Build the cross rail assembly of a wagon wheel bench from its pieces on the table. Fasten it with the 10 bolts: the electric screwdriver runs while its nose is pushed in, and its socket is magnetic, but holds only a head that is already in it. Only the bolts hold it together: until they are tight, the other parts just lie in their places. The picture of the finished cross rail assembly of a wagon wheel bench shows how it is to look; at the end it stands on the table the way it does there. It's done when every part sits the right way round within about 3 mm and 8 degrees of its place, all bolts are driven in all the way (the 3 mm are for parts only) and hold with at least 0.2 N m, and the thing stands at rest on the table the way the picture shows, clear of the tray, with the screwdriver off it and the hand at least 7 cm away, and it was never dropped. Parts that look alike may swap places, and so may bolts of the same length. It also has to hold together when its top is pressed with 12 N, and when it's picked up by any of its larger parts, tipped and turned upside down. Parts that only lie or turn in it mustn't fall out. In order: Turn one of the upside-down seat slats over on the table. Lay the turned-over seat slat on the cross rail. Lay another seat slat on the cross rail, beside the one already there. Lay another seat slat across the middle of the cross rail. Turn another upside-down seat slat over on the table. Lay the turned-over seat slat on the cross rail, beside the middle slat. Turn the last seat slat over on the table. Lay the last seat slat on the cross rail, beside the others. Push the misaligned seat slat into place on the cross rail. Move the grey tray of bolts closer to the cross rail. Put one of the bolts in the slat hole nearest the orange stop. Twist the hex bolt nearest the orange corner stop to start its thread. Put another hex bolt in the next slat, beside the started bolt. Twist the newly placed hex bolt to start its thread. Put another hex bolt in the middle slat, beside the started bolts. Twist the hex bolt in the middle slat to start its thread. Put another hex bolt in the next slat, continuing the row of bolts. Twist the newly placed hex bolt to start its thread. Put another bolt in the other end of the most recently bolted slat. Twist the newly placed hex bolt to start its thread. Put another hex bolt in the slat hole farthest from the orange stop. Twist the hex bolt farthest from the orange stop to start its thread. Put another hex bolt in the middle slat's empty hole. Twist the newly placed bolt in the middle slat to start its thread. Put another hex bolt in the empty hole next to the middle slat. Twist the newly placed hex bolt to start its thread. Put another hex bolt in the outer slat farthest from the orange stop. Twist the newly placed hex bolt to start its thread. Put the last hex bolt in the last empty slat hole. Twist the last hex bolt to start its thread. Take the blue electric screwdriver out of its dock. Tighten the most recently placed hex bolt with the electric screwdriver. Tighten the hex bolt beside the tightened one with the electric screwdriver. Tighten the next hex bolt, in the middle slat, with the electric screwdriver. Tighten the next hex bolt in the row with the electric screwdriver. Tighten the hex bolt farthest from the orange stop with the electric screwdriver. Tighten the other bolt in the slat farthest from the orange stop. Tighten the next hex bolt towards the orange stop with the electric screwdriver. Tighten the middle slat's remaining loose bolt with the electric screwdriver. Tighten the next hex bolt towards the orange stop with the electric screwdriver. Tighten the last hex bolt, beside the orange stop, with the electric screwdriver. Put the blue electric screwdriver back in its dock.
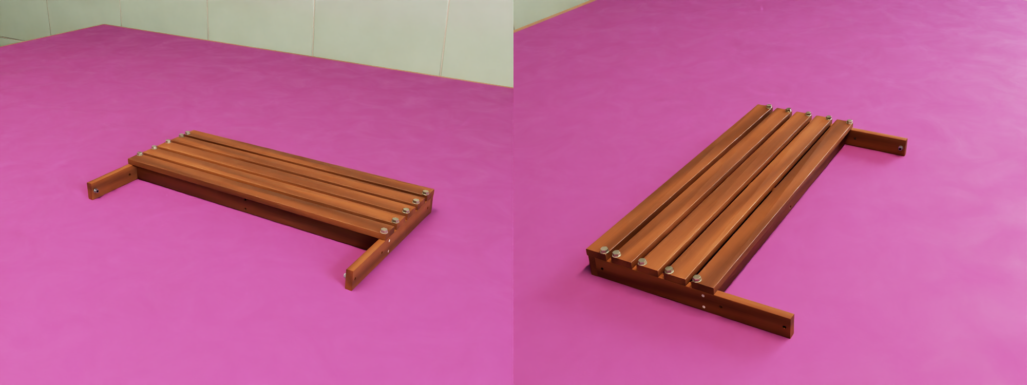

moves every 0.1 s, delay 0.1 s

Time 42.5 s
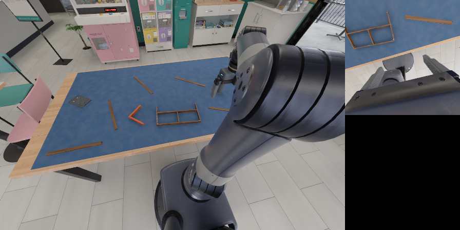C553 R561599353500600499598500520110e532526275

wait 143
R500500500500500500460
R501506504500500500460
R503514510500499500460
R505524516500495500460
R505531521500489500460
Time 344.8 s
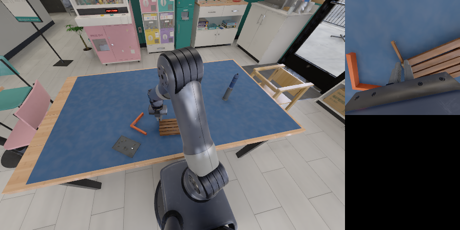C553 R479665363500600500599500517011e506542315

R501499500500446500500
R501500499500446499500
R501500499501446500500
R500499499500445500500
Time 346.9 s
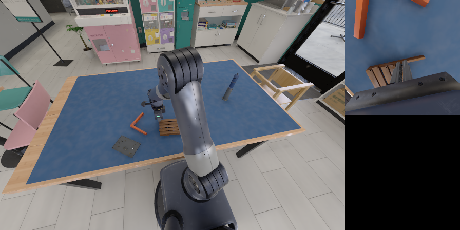C553 R479665363500600500495500600006e506542316

R501501500500553500500
R501501500500555500500
R501501500500555500500
R501501500500554501500
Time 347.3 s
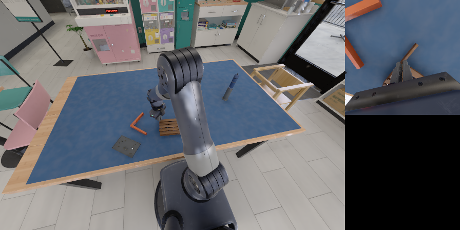C553 R479665363501600500567500574006e506542316

R501501500500554501500
R501501500500555500500
R501501500499554500500
R501501500500555501500
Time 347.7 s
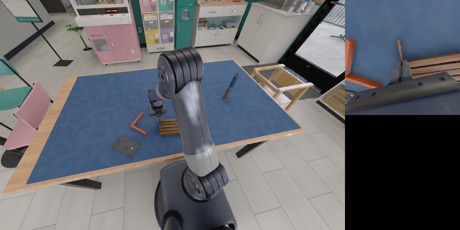C553 R479665363501600500600499502006e506542316

R501501500500554500500
R500501500500554500500
R500501500500553500500
R500501500500553501500
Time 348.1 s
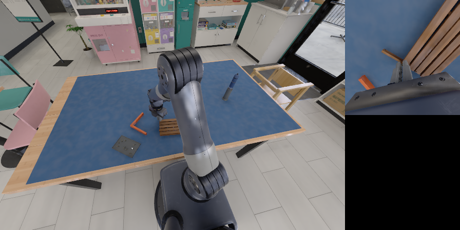C553 R479665363501600499570499428006e506542316

R500501500500548501500
R500501500500539500500
R500501500500526500500
hold
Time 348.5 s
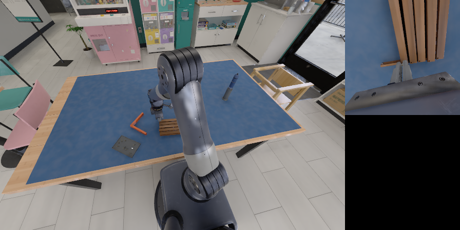C553 R479665363501600499512499401006e506542316

hold
hold
hold
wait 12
R500500500
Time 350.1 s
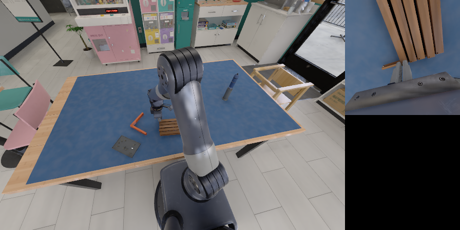C553 R479665363500600499507499400006e506542316

R500498500
hold
R501498500
hold
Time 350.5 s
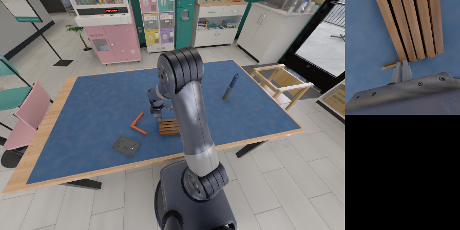C553 R479665363500600499507499400006e507542315

hold
hold
hold
hold
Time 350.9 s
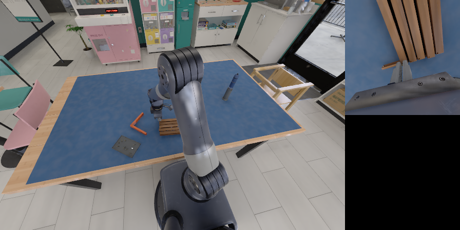C553 R479665363500600499507499400006e507542315

hold
hold
hold
hold
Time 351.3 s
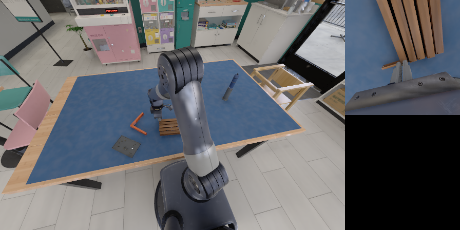C553 R479665363500600499507499400006e507542315

hold
hold
hold
hold
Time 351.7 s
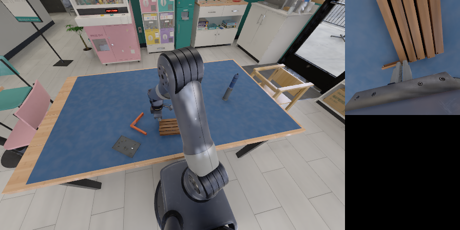C553 R479665363500600499507499400006e507542315

hold
hold
hold
hold
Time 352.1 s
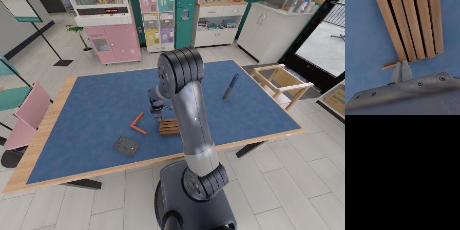C553 R479665363500600499507499400006e507542315

hold
hold
hold
hold
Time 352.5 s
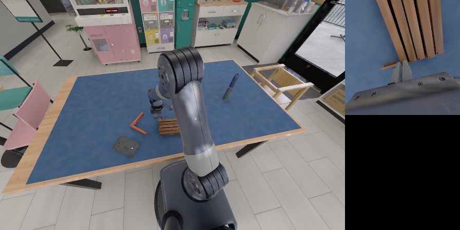C553 R479665363500600499507499400006e507542315

hold
R500499500500501500500
R500500500500510500500
R500501499500522500500
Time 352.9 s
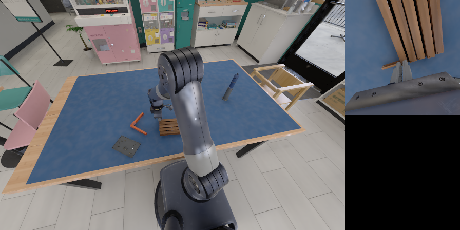C553 R479665363500600499505499400006e506542316

R501500499500536500500
R501500499500547500500
R501500500500545500500
R501500500500538500505
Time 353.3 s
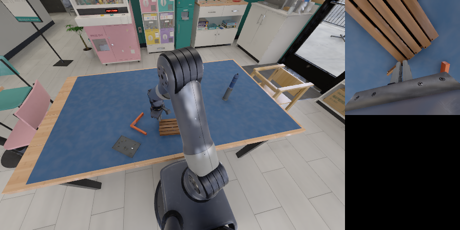C553 R479665363500600499450500414006e506542316

R501500500500522500500
R501500499500507500500
R500499499
hold
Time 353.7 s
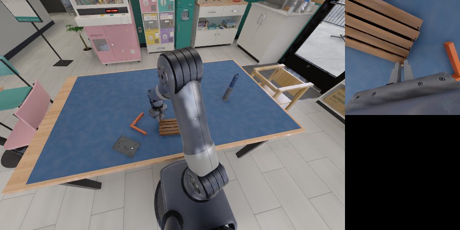C553 R479665363500600499428500431011e506542316

R501496500
R501493500
R501493500
hold
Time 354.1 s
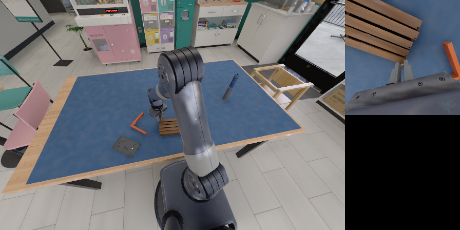C553 R479663363500600499428500430011e507541315

hold
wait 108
R500499499500501500504
R499491497501500500500
R496483493501498501500
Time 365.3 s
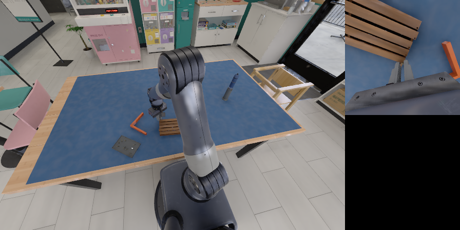C553 R479663363501600499428500431015e507540313

R492482487504486502497
R487487483507473503500
R485492481509465503500
R487496483510462502500
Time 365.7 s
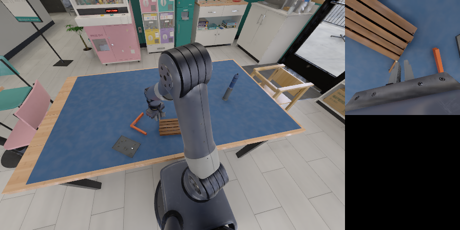C553 R474656357496600507450504414012e509535304

R487498483511460501500
R487499482511460500500
R487500483511461500500
R487500483511461499500
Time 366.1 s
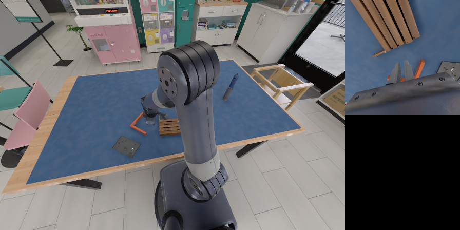C553 R468656350488598518508519402012e509532298

R487500483512461498500
R487501483513461498500
R487501483514462498500
R486500482514461497500
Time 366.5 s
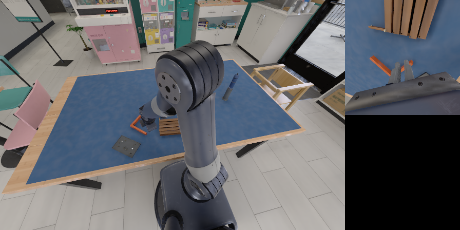C553 R462656342477594526562534429012e509531293

R487500482515462497500
R487500481516462496500
R486500481517462496500
R485501482517463496500
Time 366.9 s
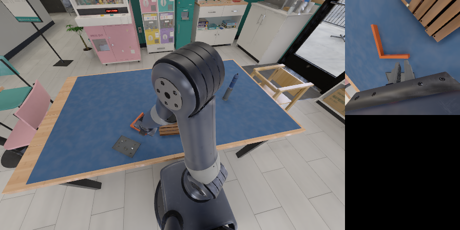C553 R456656334466589530590541483012e508531290

R486501481518463496500
R486500480518465496500
R486501479520464496500
R485501480522465496500
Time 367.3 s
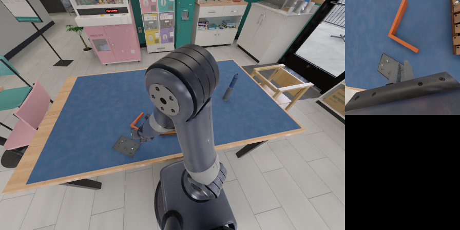C553 R449657326453583531584531544012e505531288

R485502479522465495500
R486504479521466495500
R488512481515473496500
R490520484508483496500
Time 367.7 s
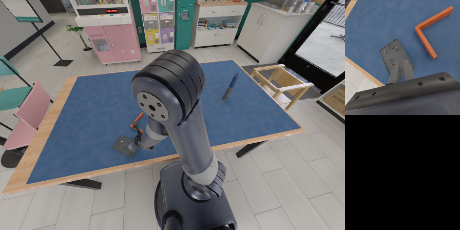C553 R443659318443577529551506586012e497534288

R494521490504492498500
R498517496
R501510500
hold
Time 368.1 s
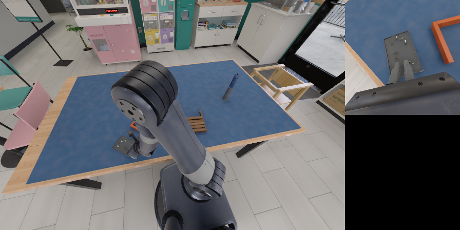C553 R441668316442577527542500591012e489540294

hold
hold
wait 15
R501500500
R501501500
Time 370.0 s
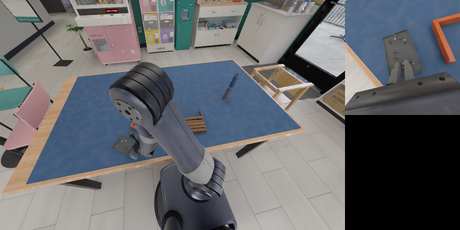C553 R441668314442577527542500591012e488539291

R501503500
R501503500
R501503500
R500502500
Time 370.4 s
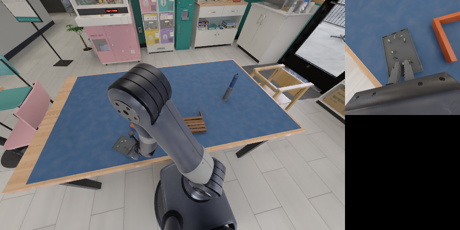C553 R441670316442577527542500591012e487542295

R500501500
R501500500
hold
R501500500500500500497
hold
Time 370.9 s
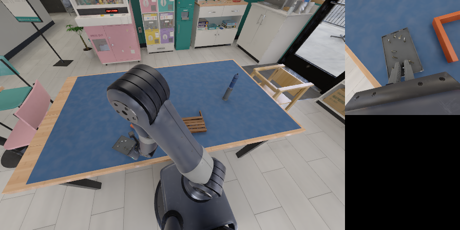C553 R441670314442577527542500591012e486541292

hold
R501500501500500500497
hold
R501500500
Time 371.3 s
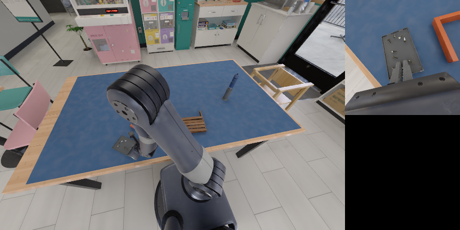C553 R441670314442577527542500591006e486541293

hold
hold
hold
hold
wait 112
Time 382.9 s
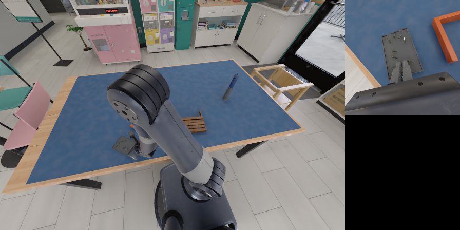C553 R441670314442577527542500591006e486541292

hold
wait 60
R502494501
R503485504
R508478512501499496500
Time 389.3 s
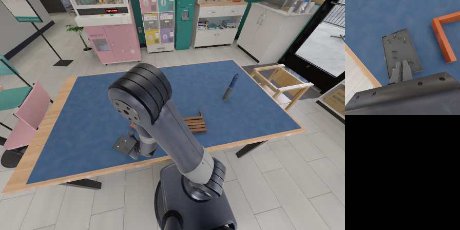C553 R441668317442577527542500591006e490540294

R516477523504496489500
R521481530505493482500
R523488531504491476500
R524493531503490473500
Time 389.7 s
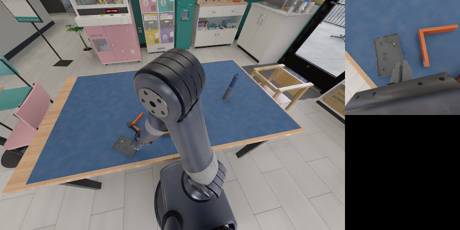C553 R449659326460588528531484594006e504532289

R524496529500490474500
R524497528498490474500
R522498525497491474500
R522497524496491473500
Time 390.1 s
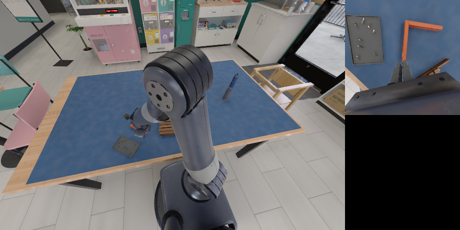C553 R459657338493597522509479597006e503533293

R522496524495492474500
R521496524493493475500
R521497523491494475500
R521499522491495477500
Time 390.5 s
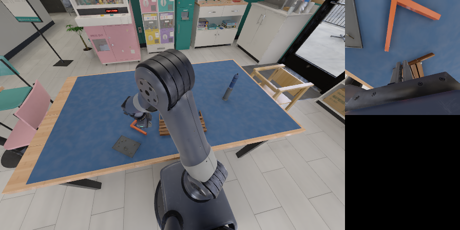C553 R468655349528595513491489599006e496539302

R521503523491498479500
R515508518494500486500
R508515510
R504513503500500499500
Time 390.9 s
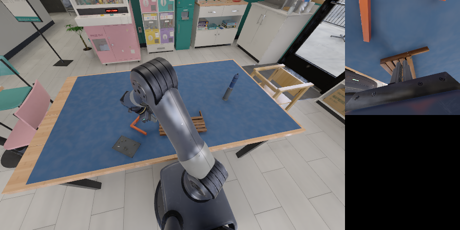C553 R475660359548588505489501599006e490548314

R502506500
hold
R500500499500500500500
hold
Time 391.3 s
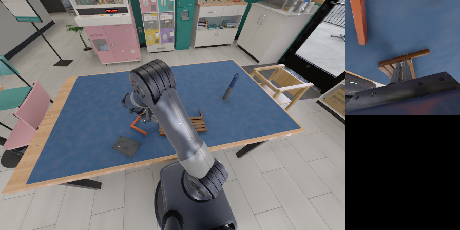C553 R475661357548588505489501599006e489549312

R501499500
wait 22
R503501500
R506502500
R507502500
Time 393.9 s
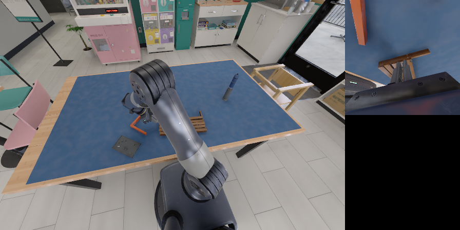C553 R475661357548588505489501599006e489549313

R506501500
R506501500
R506501500
R505501500
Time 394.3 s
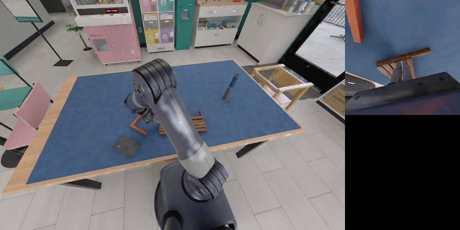C553 R478662357548588505489501599006e490548313

R503502500
R502503500
R501503500
R501502500
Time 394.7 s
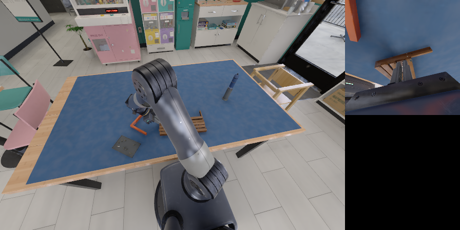C553 R479663357548588505489501599006e490549314

R501502500
R501501499500500499500
R501500499500500497500
R500501500501500495500
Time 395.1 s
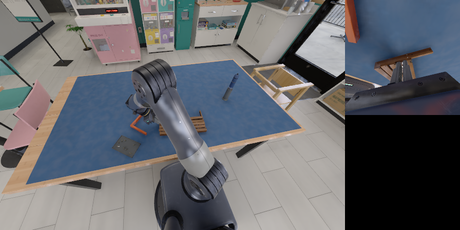C553 R479664357549587505489501599006e489550314

R500501500501500494500
R500501499501500493500
R501501499501500492500
R501500500501500492500
